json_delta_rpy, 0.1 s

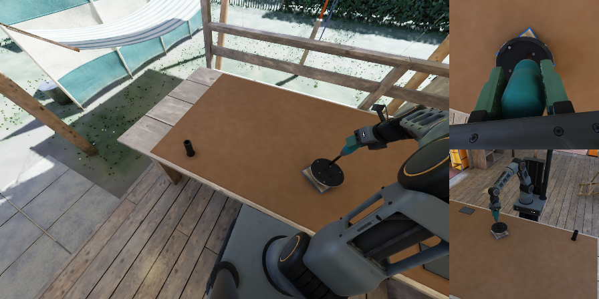R 551 -123 255, 30 17 -94, 43 -90 -2, 37. Base. Head 25 56. Camera 4 196 735, 51 24 -83, 42 -91 0

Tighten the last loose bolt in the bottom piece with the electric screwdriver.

{"arm": {"position": {"x": 0.4, "y": 12.4, "z": -0.2}, "rotation": {"roll": 0.7, "pitch": 0.1, "yaw": 0.0}, "grip": 0.29}}
